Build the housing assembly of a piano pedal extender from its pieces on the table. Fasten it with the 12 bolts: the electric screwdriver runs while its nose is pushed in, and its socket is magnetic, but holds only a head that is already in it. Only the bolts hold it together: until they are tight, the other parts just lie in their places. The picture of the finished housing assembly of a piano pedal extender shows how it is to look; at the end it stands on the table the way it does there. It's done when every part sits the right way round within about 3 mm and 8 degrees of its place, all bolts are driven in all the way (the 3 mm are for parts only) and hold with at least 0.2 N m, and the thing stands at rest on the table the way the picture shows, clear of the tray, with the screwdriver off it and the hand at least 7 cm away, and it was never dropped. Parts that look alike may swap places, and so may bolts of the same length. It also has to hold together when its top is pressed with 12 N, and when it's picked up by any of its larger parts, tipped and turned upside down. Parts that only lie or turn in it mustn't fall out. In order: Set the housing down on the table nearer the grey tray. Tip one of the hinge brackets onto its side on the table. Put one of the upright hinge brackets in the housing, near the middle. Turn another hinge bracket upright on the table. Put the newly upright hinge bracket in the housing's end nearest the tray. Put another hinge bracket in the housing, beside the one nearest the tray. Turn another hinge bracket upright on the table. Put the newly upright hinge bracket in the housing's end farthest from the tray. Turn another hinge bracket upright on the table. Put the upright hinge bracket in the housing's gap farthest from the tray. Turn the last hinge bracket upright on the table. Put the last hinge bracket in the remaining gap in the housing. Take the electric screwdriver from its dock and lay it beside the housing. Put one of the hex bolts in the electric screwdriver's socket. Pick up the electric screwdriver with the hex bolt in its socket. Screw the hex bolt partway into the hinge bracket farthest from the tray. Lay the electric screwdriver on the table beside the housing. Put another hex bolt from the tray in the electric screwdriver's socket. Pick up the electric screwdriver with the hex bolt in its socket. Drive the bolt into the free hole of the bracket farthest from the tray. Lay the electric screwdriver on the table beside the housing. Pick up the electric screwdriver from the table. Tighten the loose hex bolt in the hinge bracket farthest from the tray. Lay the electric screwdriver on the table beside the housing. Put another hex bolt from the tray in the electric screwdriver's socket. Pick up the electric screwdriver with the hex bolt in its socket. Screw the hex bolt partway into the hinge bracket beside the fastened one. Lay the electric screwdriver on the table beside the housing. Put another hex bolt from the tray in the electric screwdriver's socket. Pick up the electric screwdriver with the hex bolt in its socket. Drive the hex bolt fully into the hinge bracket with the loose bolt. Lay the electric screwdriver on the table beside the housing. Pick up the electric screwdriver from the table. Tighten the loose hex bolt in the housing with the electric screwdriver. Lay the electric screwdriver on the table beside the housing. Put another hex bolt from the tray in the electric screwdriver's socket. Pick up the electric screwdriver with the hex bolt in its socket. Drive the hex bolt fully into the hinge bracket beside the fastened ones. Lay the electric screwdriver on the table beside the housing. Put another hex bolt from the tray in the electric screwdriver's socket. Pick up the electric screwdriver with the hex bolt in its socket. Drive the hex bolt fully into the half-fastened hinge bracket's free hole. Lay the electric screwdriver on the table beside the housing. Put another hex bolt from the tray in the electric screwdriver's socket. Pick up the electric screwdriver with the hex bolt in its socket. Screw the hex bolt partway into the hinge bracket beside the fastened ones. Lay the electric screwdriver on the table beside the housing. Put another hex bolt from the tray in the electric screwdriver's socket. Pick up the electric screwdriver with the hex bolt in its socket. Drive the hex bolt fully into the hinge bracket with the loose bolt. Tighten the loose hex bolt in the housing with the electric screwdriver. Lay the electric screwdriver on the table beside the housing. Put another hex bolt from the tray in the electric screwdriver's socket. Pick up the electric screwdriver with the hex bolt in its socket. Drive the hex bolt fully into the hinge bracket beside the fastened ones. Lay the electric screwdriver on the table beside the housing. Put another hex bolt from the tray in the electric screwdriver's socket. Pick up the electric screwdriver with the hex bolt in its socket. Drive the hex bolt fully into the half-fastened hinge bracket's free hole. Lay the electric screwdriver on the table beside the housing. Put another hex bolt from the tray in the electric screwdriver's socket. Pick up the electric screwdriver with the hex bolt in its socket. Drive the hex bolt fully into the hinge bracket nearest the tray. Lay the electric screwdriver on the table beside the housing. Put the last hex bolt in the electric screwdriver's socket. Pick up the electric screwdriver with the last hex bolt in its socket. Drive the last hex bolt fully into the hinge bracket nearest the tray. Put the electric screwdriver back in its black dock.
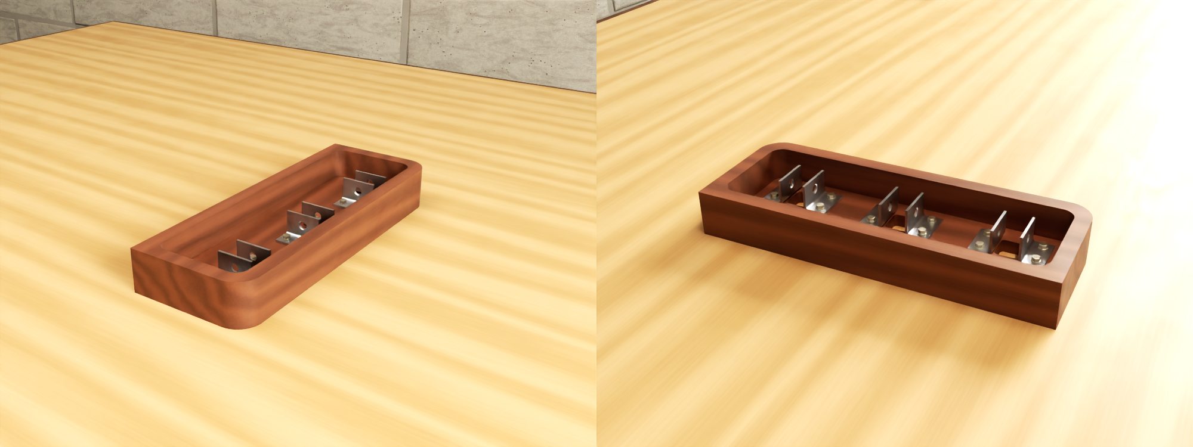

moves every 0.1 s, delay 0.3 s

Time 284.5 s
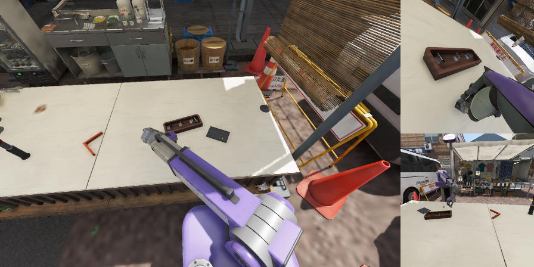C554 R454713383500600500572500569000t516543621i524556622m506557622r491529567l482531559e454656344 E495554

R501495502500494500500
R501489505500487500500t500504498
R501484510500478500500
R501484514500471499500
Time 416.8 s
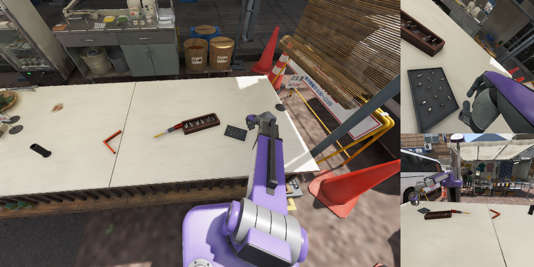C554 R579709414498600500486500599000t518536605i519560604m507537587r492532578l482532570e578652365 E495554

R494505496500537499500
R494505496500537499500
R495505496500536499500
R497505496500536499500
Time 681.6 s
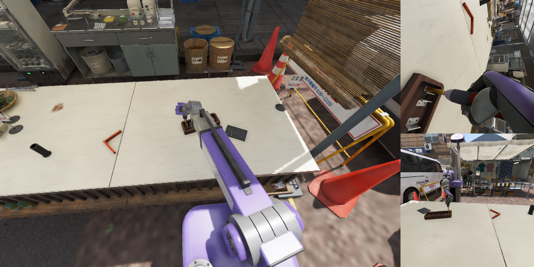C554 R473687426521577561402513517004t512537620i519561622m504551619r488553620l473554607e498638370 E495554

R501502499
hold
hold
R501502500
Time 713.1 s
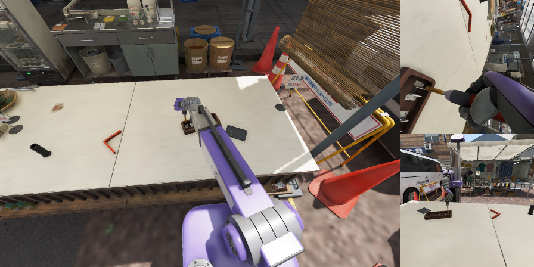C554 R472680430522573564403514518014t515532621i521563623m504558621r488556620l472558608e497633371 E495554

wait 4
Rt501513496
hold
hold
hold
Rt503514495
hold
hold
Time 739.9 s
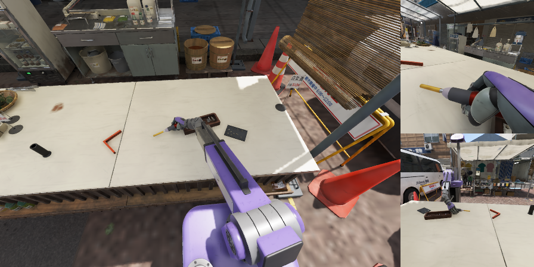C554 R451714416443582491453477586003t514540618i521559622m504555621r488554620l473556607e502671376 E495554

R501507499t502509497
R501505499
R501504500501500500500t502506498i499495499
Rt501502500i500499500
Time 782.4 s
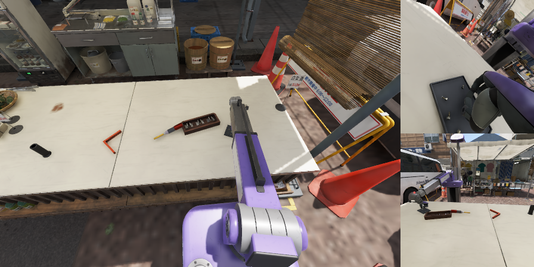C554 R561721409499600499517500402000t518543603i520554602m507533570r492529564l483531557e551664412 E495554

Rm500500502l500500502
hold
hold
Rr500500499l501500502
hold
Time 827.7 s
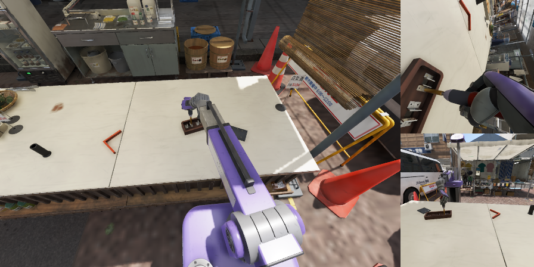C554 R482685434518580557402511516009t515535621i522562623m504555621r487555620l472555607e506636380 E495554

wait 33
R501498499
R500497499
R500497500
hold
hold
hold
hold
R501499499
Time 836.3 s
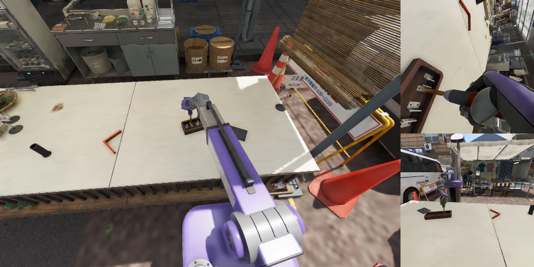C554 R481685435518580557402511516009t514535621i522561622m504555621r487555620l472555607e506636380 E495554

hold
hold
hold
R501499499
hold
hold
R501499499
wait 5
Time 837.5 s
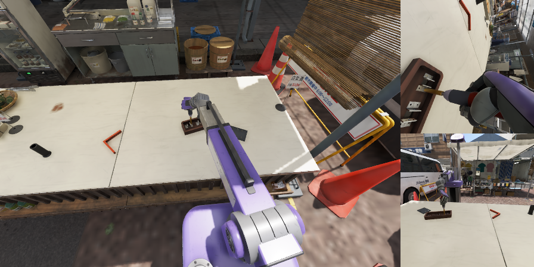C554 R481685435518580557402511516009t514535621i522561622m504555621r487555620l472555607e506636380 E495554

hold
hold
hold
hold
hold
hold
hold
hold
hold
hold
hold
hold
hold
hold
hold
hold
hold
hold
hold
hold
hold
hold
hold
hold
hold
hold
hold
hold
hold
hold
hold
R501498500
R501497500
hold
R501497499
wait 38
R501498498
hold
hold
hold
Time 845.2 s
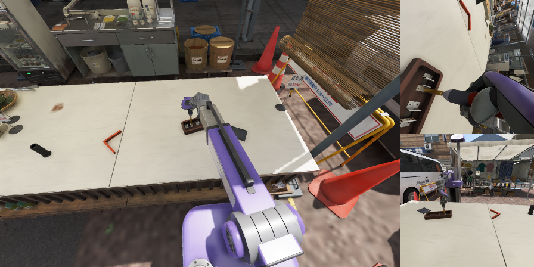C554 R481685435518580557402511516009t515535621i522561622m504555621r487555620l472555607e506636380 E495554

R501499499
hold
R501499499
R501499499
hold
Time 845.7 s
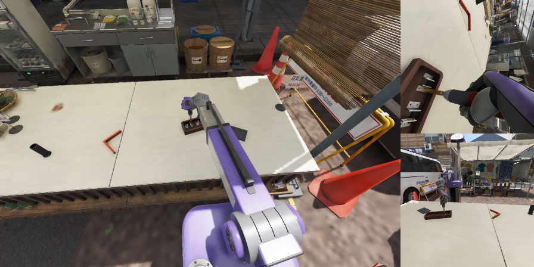C554 R481685435518580557402511516009t515535621i522561622m504555621r487555620l472555607e506636380 E495554

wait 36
R501497499
hold
R500497500
hold
hold
hold
R501499499
hold
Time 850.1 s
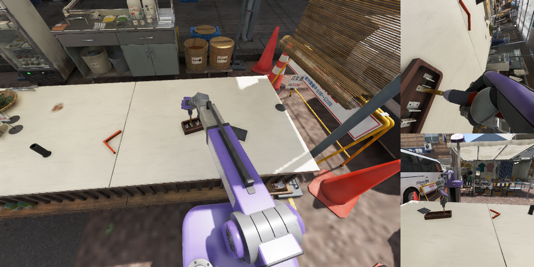C554 R481685435518580557402511516009t515535621i522561622m504555621r487555620l472555607e506636380 E495554

hold
R501499499
hold
hold
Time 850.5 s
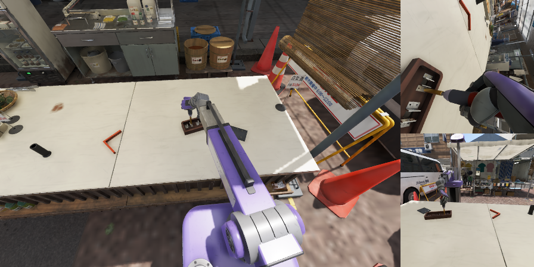C554 R481685435518580557402511516009t515535621i522561622m504555621r487555620l472555607e506636380 E495554

hold
hold
hold
hold
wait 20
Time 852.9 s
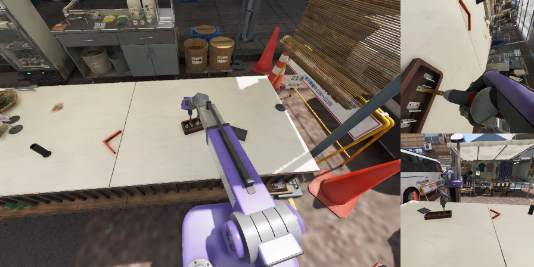C554 R481685435518580557402511516009t514535621i522561622m504555621r487555620l472555607e506636380 E495554

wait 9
R501499499t503521491i498485496m500497499
R501500499t504527487i498481494m500495498
R501501499t505528486
R501501499t505528486i500479493m500496498r500498500l501498500
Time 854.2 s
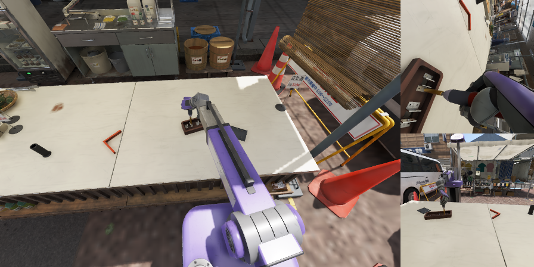C554 R481685435518580557402511516009t514535621i522561622m504555621r487555620l472555607e506636380 E495554

R501502499m500498499
R501503499
R501504498
hold
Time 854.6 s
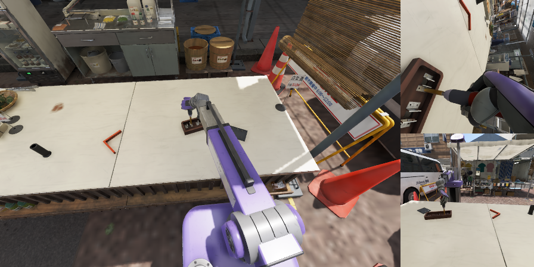C554 R481686435518580557402511516004t514537620i521561623m504550619r487554620l472555607e506637380 E495554

Ri496480493
hold
hold
hold
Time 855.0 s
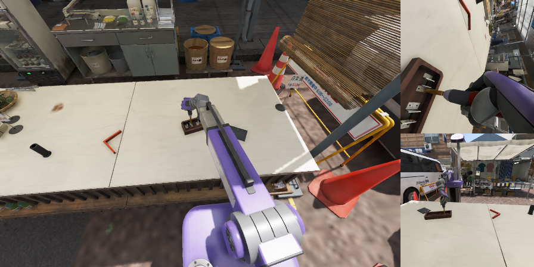C554 R481686435518580558402510517003t513537620i524561623m504549619r487553620l473554607e506638380 E495554

R501501500
R501500500
R501499499
R501499499
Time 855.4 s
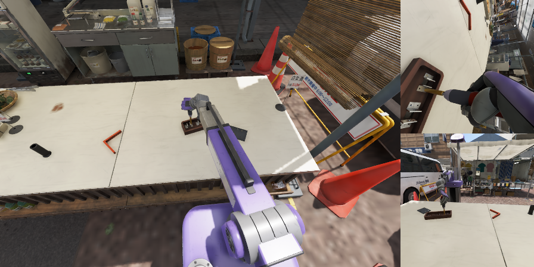C554 R481686435518580557402510517003t513537620i520561622m504549619r487553620l473554607e506637380 E495554

R501499499
hold
hold
hold
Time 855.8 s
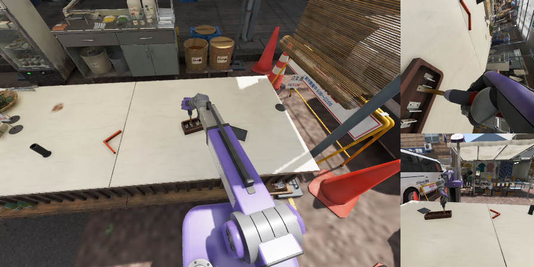C554 R481686435518580557402511516003t513537620i520561622m504549619r487553620l473554607e506637380 E495554

Rt506526487
hold
hold
hold
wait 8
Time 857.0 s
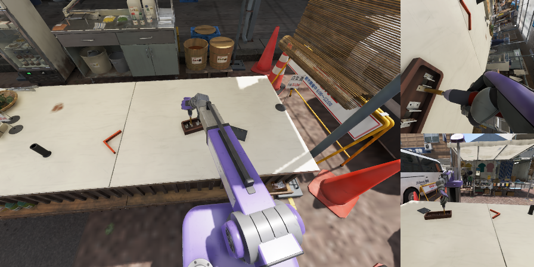C554 R481686435518580557402511516003t513537620i520561622m504549619r487553620l473554607e506637380 E495554

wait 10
Rt505526487
hold
hold
hold
hold
hold
hold
hold
hold
hold
Rt505522490i500483494m500501501
Rt505519492i500485495m500502501
R501499500t504517494i501486496m500503502
Rt504515495i501488497l499501500
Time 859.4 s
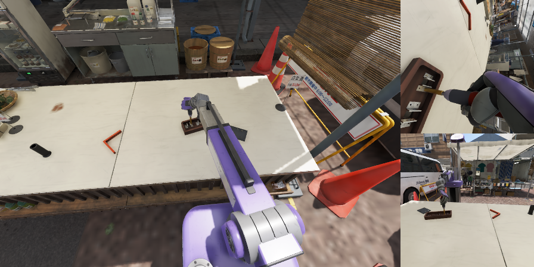C554 R481686435518580557402511516003t513537620i520560622m504550619r487553620l473554607e506637380 E495554

R502500502497500501500t503514495m500502501
R504500506494500503500t503514495i499488497
R507501512490500505500t503513495
R510502517486500507500
R511503519484500508500t503512496
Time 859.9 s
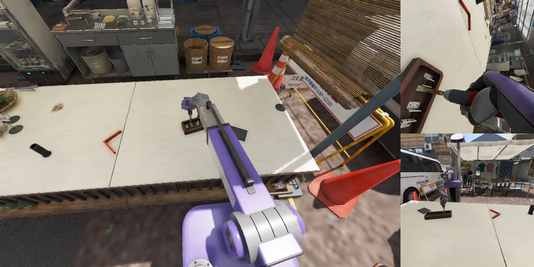C554 R481686436518581556402510516006t514536620i522562623m504553621r487553620l472554607e506637381 E495554

R512504520483500508500m500501501
R511505519483500508500
R510506518484500508500
R508505514487500507500i500489497
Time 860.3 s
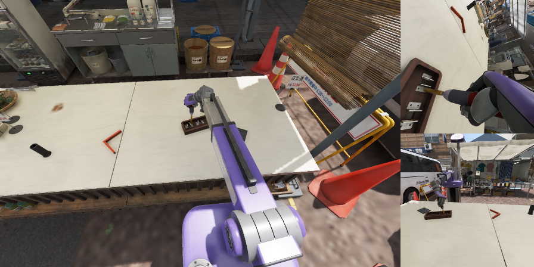C554 R484687441510591541401504515006t514536620i521561623m504553621r487553620l472554607e511636393 E495554

R506503510491500505500
R504500505495500502500
R502496501497500501500
R501492499
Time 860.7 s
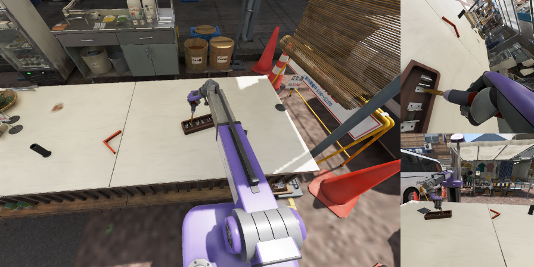C554 R487690447501597523401497515007t514536621i521561622m504554622r487553620l472554607e517637409 E495554

R501489499
R501486499
R500483499
R496482498t502512496
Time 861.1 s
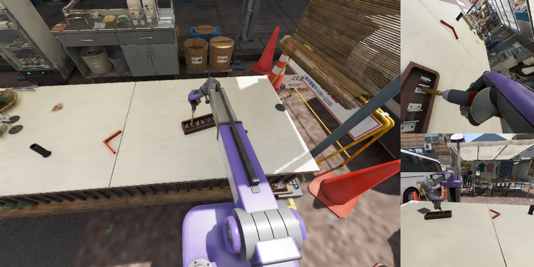C554 R488689448500598520401497515007t514536621i522560622m504554622r487553620l472554607e519637412 E495554

R491483496
R491487495
R494492496
hold
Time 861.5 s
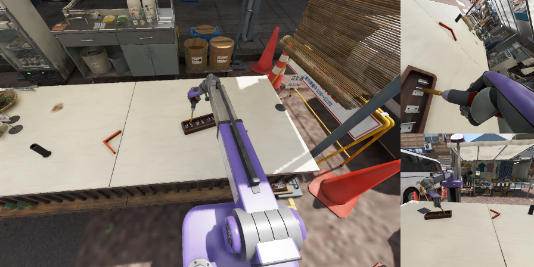C554 R487683448500598520401497515007t514536621i522560622m504554622r487553620l472554607e518633412 E495554

hold
hold
hold
hold
hold
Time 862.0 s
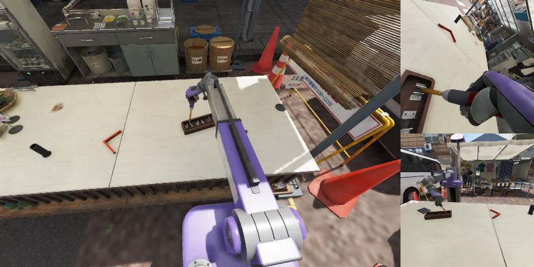C554 R484681447500598520401497515007t514536621i522560622m504554622r487553620l472554607e516630411 E495554

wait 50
R500497499
R496493498498502501500
R491489497496504502500
R485490495493508504500
R481494493490511505500
R481501491488513507500
R482505491488513508500
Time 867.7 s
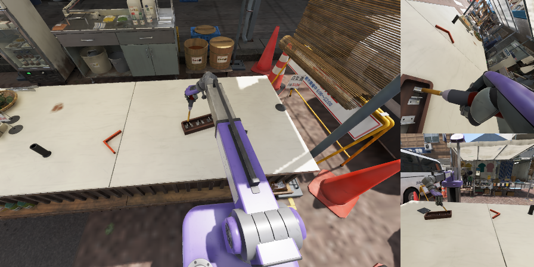C554 R482679446499599517402496518007t514536621i522560622m504554622r487553620l472554607e515629411 E495554

R484509489489514509500
R485510488489514510500
R487512486489514510500
R488512486489514510500
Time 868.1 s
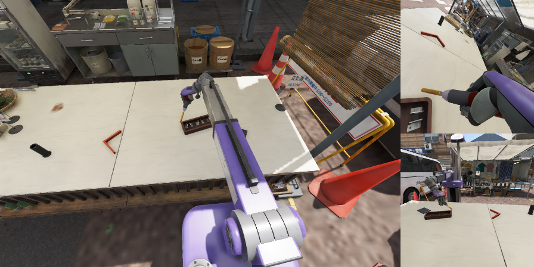C554 R474681443492600502407491535006t514536621i522560622m504554622r487553620l472554607e511630411 E495554

R489513484490514511500
R490514483491514512500
R489517481491514512500
R488519479491514512500
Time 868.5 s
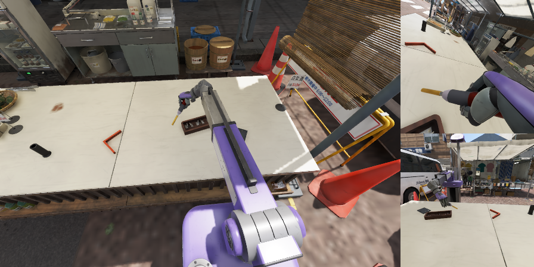C554 R468686438479597491416487553006t514536621i522560622m504554622r487553620l472554607e509637406 E495554

R485522475492514512500t503512496
R483523472493513513500
R480526471493513513500
R479528473494513513500
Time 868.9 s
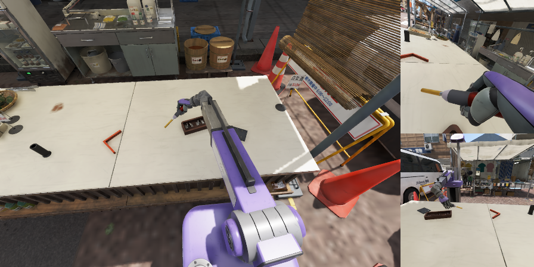C554 R463693430462591485430482569006t514536621i522560622m504554622r487553620l472554607e509647398 E495554

R480529475495512511500
R484529479497509509500i499491498
R492526486498506506500
R498522492499503503500
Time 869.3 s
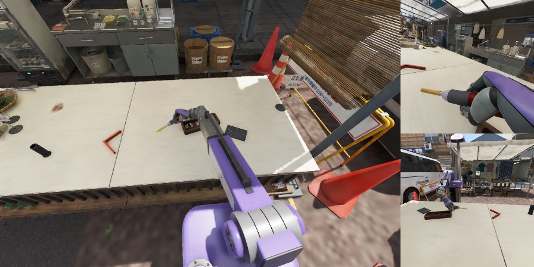C554 R454703420444582485447478582006t514536621i522559622m504554622r487553620l472554607e506660385 E495554

R501512496
hold
R501499499500500500500
hold
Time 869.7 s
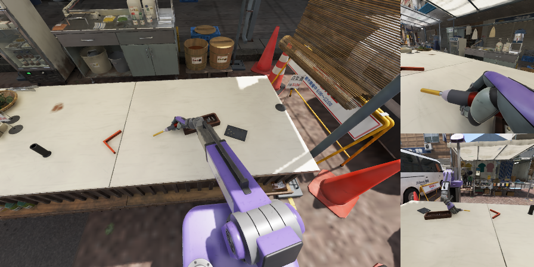C554 R451713416438577488455477586006t514536621i522559622m504554622r487553620l472554607e503672377 E495554

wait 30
R501500500500501499500
R501505500500502498500
R501508500500502498500
R501508500
R501505500500501500500
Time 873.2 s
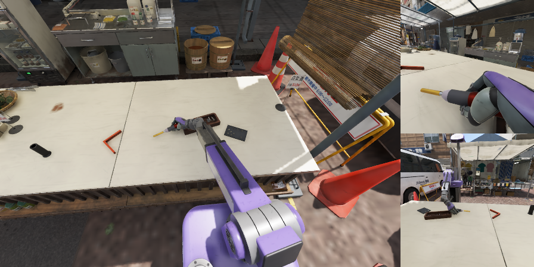C554 R451714416438577488455477586006t514536621i522559622m504554622r487553620l472554607e503673377 E495554

R501504499t502512496i499492498
R501504499t501506498i500496499
Rt500499500i501500500
Ri500501500m500501500r500501500
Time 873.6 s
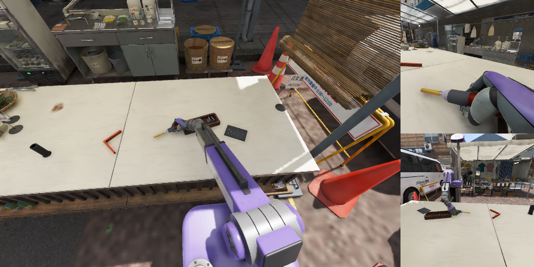C554 R451717416439579489456478587006t514536621i522559622m504554622r487553620l473555607e502676377 E495554

Rr500502500l498501500
Rt501500500i499501500m500502500l498502500
Ri500502500m500503500r500503500l498503501
Rt501499499r499504501
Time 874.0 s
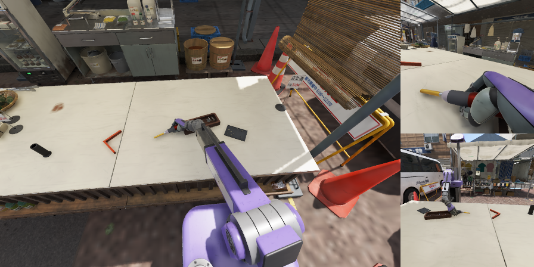C554 R450718416440579490456478587009t513533621i522560622m504554622r488553620l474555607e502676377 E495554

Rt501502499i501500500m500500501r499503501l498501500
Rt500498499i500502500m500502500r499506501l499502500
Rt501494500i500506500m500510500r500508500l497510501
Rt501492501m500511500r499516501l498514500
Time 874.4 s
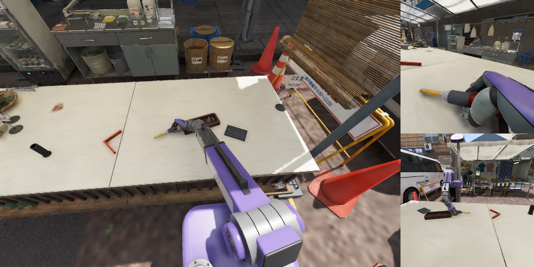C554 R450718416440579490456478587013t514532621i521562623m504557622r488554619l474557608e502676377 E495554

Rt501495501m500509501r500513500l499513500
Rt500499501i499502500r500511500l500509499
Rr500503499l500506499
Rt500497500i500504500m500504500r500503500l500507499
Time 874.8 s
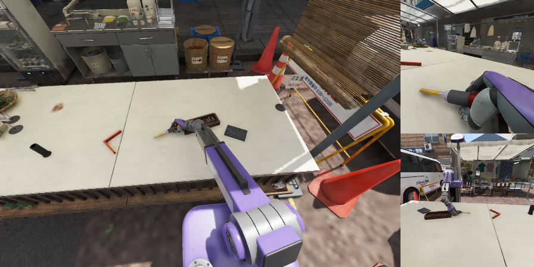C554 R451718416439579490456478587024t515527621i522567623m504565622r487562619l472566608e502676377 E495554

Rt500494500i500506500m500507500r500504500l500510498
Rl500505499
Rl499501500
hold
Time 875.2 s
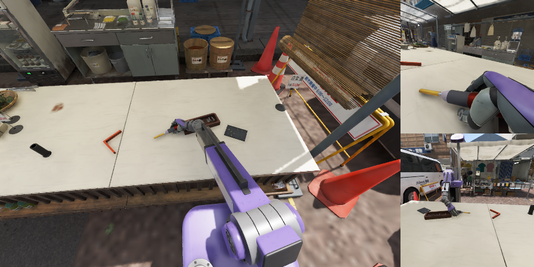C554 R451719416439579489456478587029t515526622i521569623m504569623r487572619l473575607e502676377 E495554

R501499499l499498501
Rt500496500i500504500m500503500r500504500l499501500
Rt500493500i500507500m500507500r500507500l499505499
R501498499
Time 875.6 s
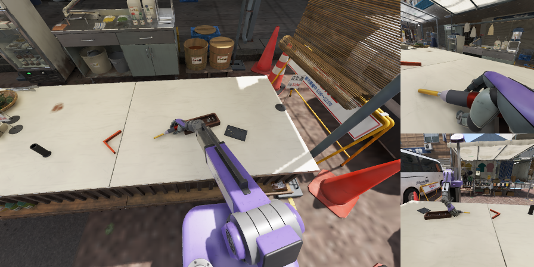C554 R451719416439579489456478587040t515520622i521575623m504575623r487575619l473580607e502677377 E495554

Ri500504500l500504499
Rl500503499
R501499500l500501500
Rl500499500
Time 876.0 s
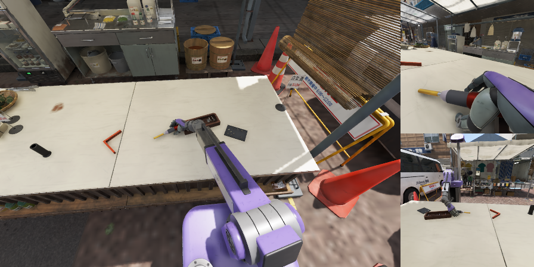C554 R451718416439579489456478587051t515515622i521580623m504581623r487581619l473583606e502676377 E495554

hold
R501497499
R501492497
R502486495
